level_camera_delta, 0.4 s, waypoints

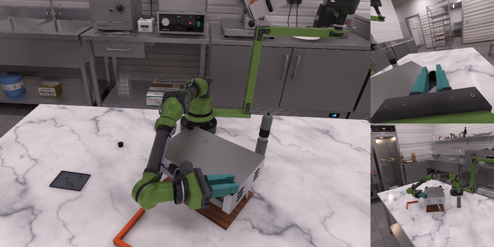R 130 488 486, 97 5 22, 22 0 -98, 22. Camera 666, 1 53 85, 100 -2 0

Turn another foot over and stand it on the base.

R500502500500500501511
